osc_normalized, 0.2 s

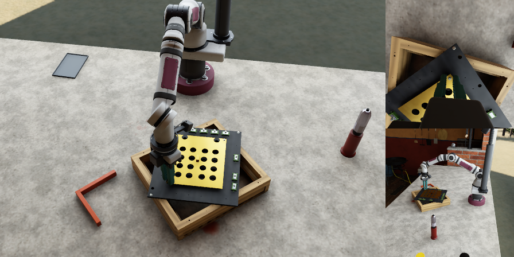R 530 12 92, -1 1 -100, -63 -77 -1, 12. Camera 1135 170 966, -67 -10 -73, -15 99 0

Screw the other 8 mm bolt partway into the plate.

[0.000, 0.000, 0.000, 0.007, -0.005, 0.599, 0.69]
